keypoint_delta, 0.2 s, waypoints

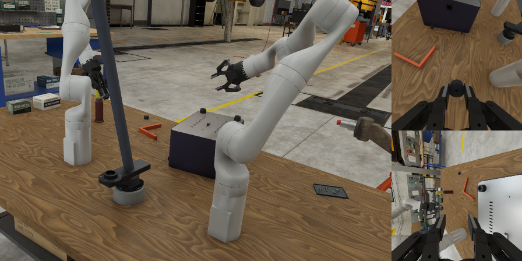R 121 305 1409, -70 52 50, 47 85 -23, 42. L -370 422 1516, 51 78 -36, -36 -19 -91, 27. Camera 627, 3 35 94, 100 -10 0

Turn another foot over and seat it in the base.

R515505482492459506474468513 L542490495519483502513479478
